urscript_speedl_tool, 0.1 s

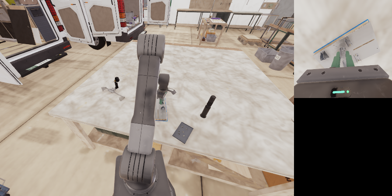R 120 657 656, 0 100 0, -47 0 -88, 17. Base. Camera 736, 0 68 73, 100 0 0

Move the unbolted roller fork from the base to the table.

speedl(in_tool([-0.135, 0.139, -0.084, 0.01, 0.00, -0.13]), a=5)
rq_move(254)
set_base([0.000, 0.000, 0.00])
